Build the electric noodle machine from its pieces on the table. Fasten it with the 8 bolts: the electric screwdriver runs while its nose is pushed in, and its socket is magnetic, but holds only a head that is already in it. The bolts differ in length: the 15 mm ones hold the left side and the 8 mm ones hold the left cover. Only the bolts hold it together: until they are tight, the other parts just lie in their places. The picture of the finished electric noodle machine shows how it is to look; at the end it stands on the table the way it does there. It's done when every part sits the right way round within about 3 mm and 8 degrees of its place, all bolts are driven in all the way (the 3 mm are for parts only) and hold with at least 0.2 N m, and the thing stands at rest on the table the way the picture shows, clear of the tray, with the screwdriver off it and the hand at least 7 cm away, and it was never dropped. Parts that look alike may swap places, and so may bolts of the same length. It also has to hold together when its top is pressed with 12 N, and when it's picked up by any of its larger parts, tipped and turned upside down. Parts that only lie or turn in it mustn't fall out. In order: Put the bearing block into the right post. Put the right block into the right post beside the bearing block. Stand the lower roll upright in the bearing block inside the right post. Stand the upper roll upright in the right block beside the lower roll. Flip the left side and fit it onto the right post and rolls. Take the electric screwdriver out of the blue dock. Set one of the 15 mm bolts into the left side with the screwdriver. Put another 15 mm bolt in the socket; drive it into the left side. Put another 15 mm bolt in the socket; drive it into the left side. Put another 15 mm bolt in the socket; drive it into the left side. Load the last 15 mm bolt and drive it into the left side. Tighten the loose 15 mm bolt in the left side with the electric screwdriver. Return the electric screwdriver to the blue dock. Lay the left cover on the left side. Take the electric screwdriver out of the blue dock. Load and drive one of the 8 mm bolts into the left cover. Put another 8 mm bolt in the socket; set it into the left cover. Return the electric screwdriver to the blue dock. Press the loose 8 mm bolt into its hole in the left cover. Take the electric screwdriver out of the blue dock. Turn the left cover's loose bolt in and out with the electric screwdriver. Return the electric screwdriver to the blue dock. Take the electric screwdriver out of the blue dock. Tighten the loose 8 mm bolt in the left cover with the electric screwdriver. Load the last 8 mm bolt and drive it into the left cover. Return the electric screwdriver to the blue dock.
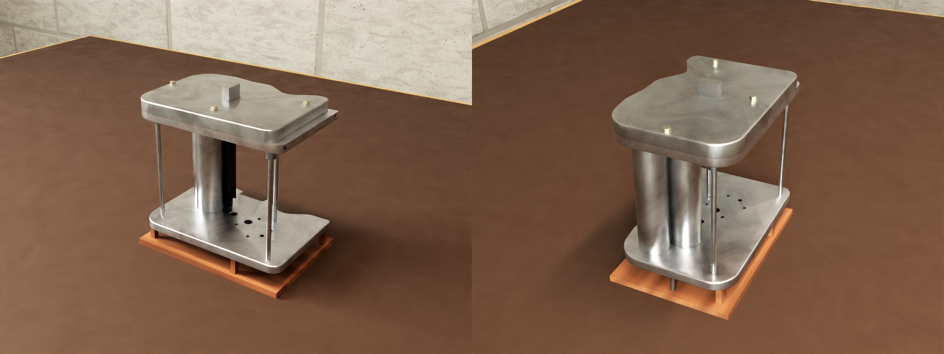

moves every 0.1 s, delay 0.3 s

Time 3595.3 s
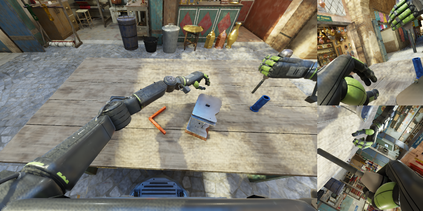C550 R621572367496526596400505495000t515542623i521549624m505542622r488547622l473554609e624576256 L564604372575566504444567450013t515467625i524440626m506439625r490459566l479461559e459582307 E500550

R540508506499512500500
R534506505499511500500
R525503503499508499500e498495509
R516502501499505499500 L498498498
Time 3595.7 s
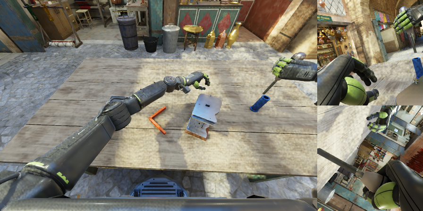C550 R639575368512526596401506511000t515542623i521549624m505542622r488547622l473554609e624576258 L564604372575566504444567450013t515467625i524440626m506439625r490459566l479461559e459582307 E500550

R508500499
R501499499500501500500
hold
hold
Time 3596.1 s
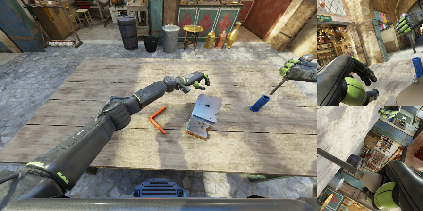C551 R653577368523527594403506522000t515542623i521549624m505542622r488547622l473554609e625573258 L565603368575566505445567450013t515467625i524440626m506439625r490459566l479461559e461581303 E500550

hold
hold
hold
hold
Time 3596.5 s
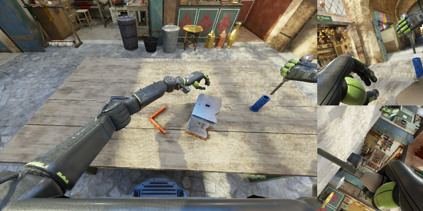C550 R653579370524527593403506524000t515542623i521549624m505542622r488547622l473554609e623575261 L563604372575566504444567450013t515467625i524440626m506439625r490459566l479461559e459582307 E500550

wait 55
R497499498
R496501499
R496504499
R496506499
R497508499500500499500
R497509499
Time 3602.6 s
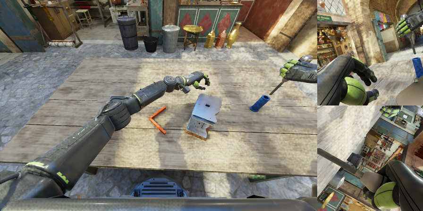C550 R652580371524527593403506524000t515542623i521549624m505542622r488547622l473554609e623575261 L563604372575566504444567450013t515467625i524440626m506439625r490459566l479461559e459582307 E500550

R498510498
R498509497
R499507497
R498504498
